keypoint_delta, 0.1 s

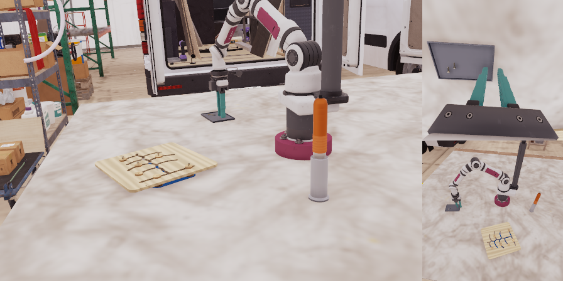R 16 411 1602, 0 100 -1, 32 -1 -95, 22. Camera 443, -2 31 95, 100 6 0

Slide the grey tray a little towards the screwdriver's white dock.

R499503501500499506503499497
